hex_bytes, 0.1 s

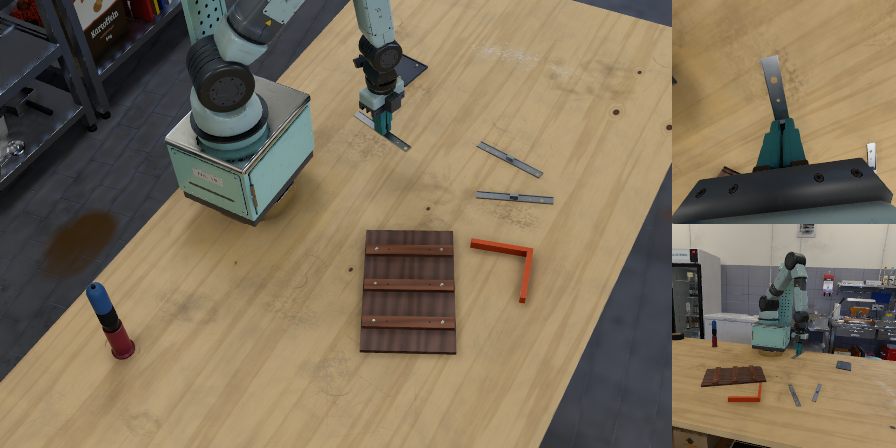R 22 1363 1422, 0 100 0, 74 0 67, 7. Camera 1465, -5 77 64, 100 6 0

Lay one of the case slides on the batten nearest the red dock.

7017587EC8097FE786F35
